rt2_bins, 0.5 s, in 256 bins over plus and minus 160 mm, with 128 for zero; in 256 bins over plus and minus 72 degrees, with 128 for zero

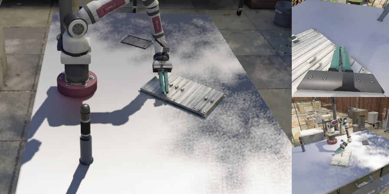R 367 -98 44, 0 -88 -47, -100 0 0, 6. Camera 69 -1439 925, 13 82 -56, 99 -12 7

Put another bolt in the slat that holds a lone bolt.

0 128 128 125 128 128 128 255
